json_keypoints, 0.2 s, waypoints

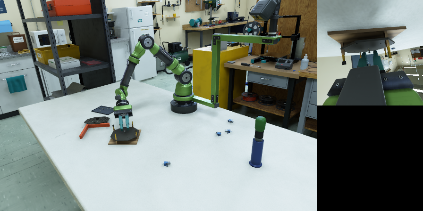R 457 33 50, 41 70 -58, -86 50 0, 20. Camera 946 965 590, -56 -73 -38, -77 63 -6
{"arm": {"points": [407.6, -50.9, 120.6, 474.1, 23.0, 50.5, 439.4, 43.4, 50.5]}}

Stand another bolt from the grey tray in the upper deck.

{"arm": {"points": [417.4, -33.3, 145.6, 473.7, 22.6, 53.3, 439.0, 42.9, 53.2]}}
